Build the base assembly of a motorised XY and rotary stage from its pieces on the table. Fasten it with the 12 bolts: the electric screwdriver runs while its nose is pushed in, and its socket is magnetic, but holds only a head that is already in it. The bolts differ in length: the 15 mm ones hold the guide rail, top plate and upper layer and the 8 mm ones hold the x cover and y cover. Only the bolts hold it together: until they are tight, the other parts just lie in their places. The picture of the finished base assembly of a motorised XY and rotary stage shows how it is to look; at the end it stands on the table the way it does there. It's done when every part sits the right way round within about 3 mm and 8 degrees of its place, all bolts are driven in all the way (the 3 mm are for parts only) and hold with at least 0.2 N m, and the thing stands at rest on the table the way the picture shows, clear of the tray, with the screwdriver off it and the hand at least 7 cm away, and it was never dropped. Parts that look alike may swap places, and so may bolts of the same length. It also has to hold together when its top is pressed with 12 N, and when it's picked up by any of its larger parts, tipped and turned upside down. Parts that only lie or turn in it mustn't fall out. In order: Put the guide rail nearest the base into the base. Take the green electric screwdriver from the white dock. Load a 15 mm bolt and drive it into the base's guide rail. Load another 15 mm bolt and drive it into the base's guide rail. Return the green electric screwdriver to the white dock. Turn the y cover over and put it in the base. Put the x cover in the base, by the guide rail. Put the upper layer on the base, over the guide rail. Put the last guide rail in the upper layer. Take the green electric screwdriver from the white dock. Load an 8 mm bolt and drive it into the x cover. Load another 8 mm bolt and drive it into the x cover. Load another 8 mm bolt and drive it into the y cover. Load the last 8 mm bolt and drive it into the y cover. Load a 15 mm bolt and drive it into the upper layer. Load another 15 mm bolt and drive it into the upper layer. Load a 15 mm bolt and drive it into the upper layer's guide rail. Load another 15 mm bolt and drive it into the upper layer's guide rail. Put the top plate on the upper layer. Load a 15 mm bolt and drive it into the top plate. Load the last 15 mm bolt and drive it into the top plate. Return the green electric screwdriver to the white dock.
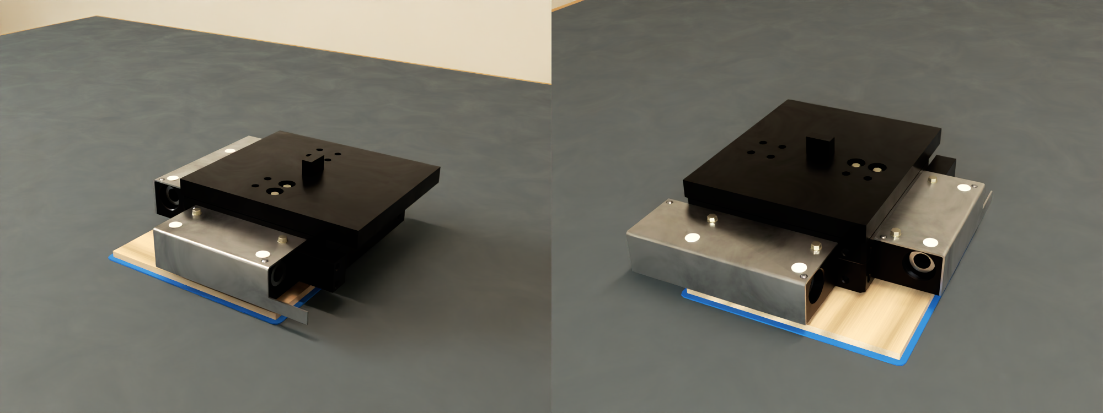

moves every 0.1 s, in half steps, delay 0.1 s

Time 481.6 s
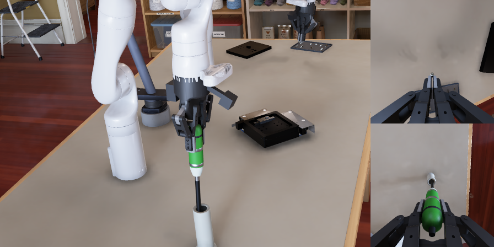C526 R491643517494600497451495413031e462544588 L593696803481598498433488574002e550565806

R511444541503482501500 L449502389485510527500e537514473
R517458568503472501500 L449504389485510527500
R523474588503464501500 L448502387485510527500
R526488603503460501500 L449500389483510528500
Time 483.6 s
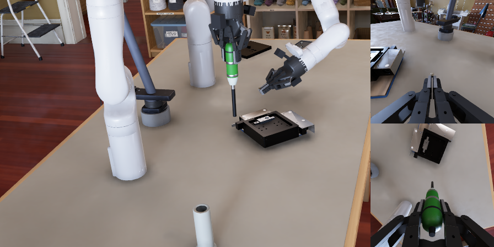C526 R517637618497600499574502432031e444539608 L544703701413540469466499594002e593612777

R533506609503458501500 L496528495498500501500
R531504610502460499500 L501516502
R529504611504460499500 L499510503
R527504612504460499500
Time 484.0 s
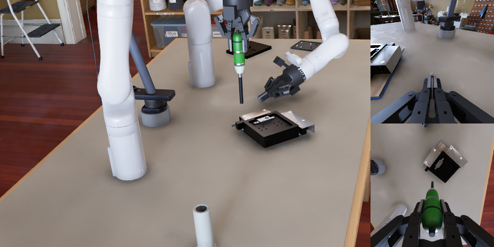C526 R525639644497600499592502460031e458541611 L543708700413538469466500594002e596620776

R529506611502458499500e561516537
R529504611502458499500
R529506609502460499500
R529506609504460499500
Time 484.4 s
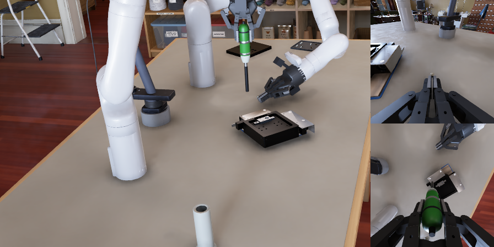C526 R531640667497600499599502489031e472545620 L543708700413538469466500594002e596620776

R529508609503458497500
R527510605501460497500
R526518601502462499500
R522530586502466499500
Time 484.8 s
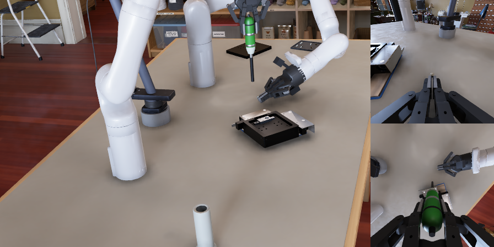C526 R536642686498600500599502515031e482551628 L543708700413538469466500594002e596620776

R517540568502472499500
R512544543501480497500
R506544521501490497500
R502540506502496499500
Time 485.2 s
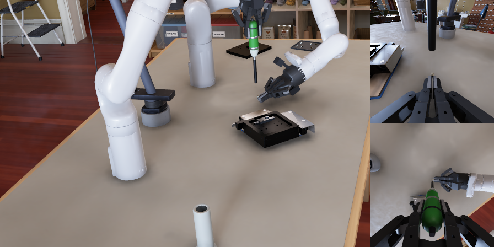C526 R539652699499600500594501533031e492559638 L543708700413538469466500594002e596620776

R499536503
R500530500
R497522499
R499510498
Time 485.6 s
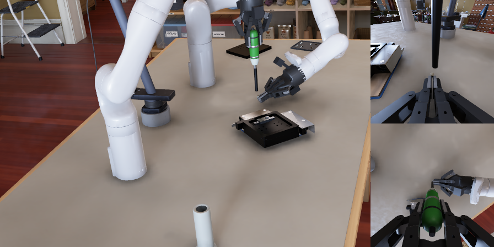C526 R539659700499600500594501534031e493560639 L543708700413538469466500594002e596620776

R501504497
R502500499
hold
hold
hold
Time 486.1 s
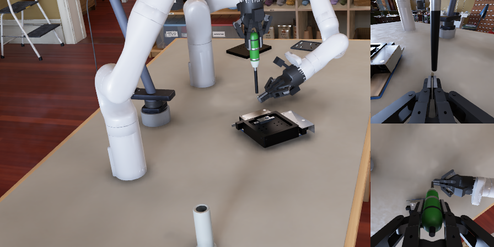C526 R539659699499600500594501534031e493560638 L543708700413538469466500594002e596620776

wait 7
R501500497
R504504494
R506506493
R503506497 L501498502
R499504498
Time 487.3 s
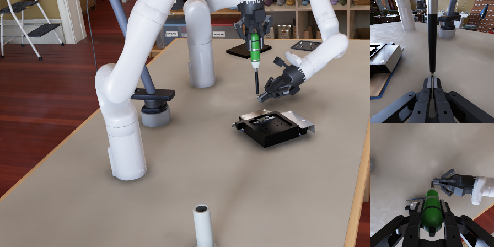C526 R540660699499600500594501534031e494560638 L543708700413538469466500594002e596620776

hold
hold
hold
hold
hold
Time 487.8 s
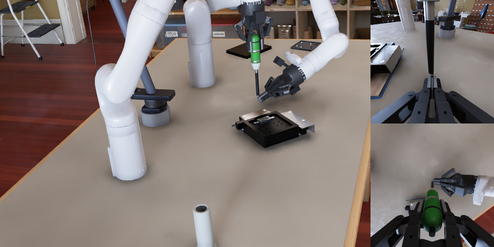C526 R540661698499600500594501534031e494560638 L543708700413538469466500594002e595620776

R501500502
R500502504
R500504504
hold
R501500502
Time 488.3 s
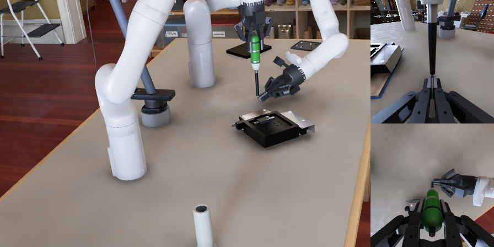C526 R540661699499600500594501534031e494561639 L543708700413538469466500594002e595620776

hold
R500500500
hold
R500500500500498500500
R502500499500482500500
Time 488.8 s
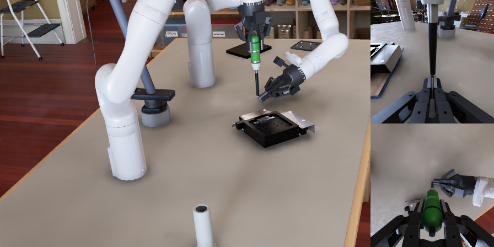C526 R540662699499600500594501534031e494561639 L543708700413538469466500594002e596620776

R501500497500460500500
R501500497500448500500
R502500499500444500500
R503500501500444500500
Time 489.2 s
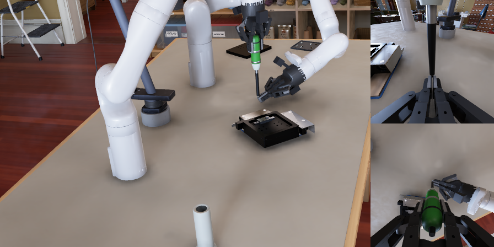C526 R540662699499600500577501563031e496562637 L543708700413539469466500594002e595619776

R502500499500448500500
R500500500500474500500
R499500498500508500500
R500500500500518500500
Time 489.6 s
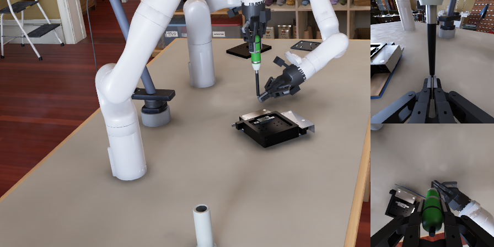C526 R540662699499600500564501577031e498562636 L543708700413539469466500594002e595619776

hold
hold
hold
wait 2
R500500500500486500500
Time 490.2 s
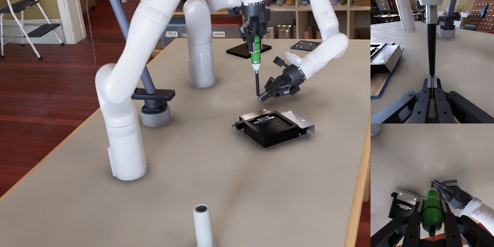C526 R540662699499600500567501574031e498562636 L543708700413539469466500594002e596620776

R500500500500464500500
R500498500500450500500
R501498502500444500500
R501498502500444500500 L500500500
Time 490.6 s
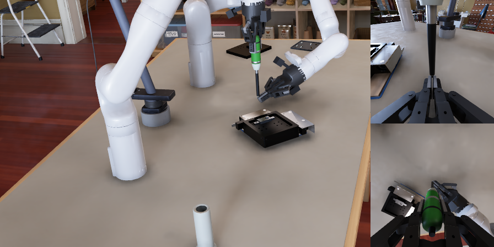C526 R540662699499600500550501587031e499563635 L543708700413538469466500594002e595619776

R501500502500444500500
hold
R500498500500502500500
R500496500500518500500
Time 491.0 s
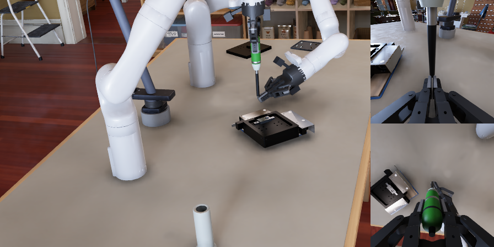C526 R540662699499600499518501598031e501565634 L543708700413538469466500594002e595620776

hold
hold
hold
hold
hold
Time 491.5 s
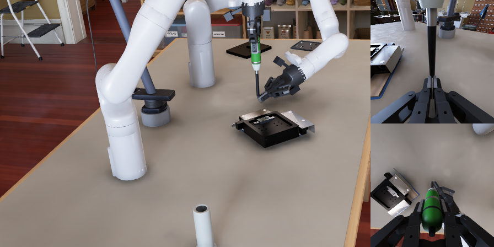C526 R540662699499600499525501597031e501564634 L543708700413538469466500594002e596620776

L500502500500500500504
hold
hold
hold
hold
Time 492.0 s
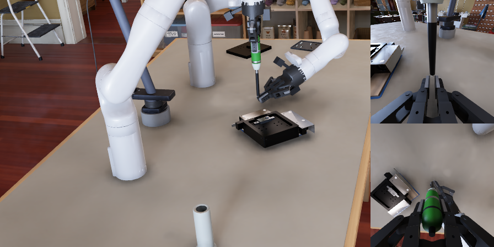C526 R540662699499600500525501597031e501564634 L543708700413538469466500594010e596620776

hold
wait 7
R500494500
R500486500
R500472500
